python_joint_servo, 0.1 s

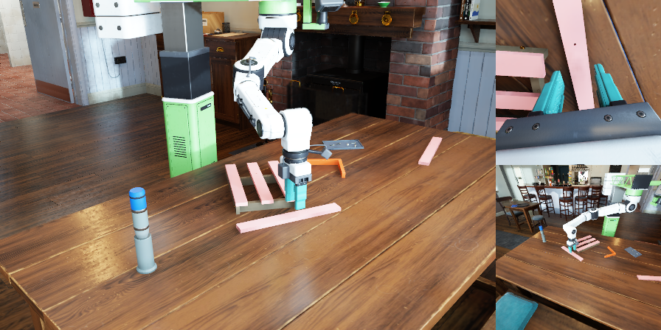R joints 89 81 -98 40 -90 78 -95, 613 -582 54, 0 1 -100, 74 -67 -1, 47. Torso joints 372. Base. Camera 1016 -1700 625, -41 84 -36, 90 43 -3
arm.servo_j([1.546, 1.408, -1.710, 0.704, -1.571, 1.361, -1.665])
arm.gripper.move(0.047)
torso.move(0.372)
base.move(0.000, 0.000, 0.000)

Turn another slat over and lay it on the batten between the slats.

arm.servo_j([1.531, 1.402, -1.705, 0.651, -1.565, 1.359, -1.688])
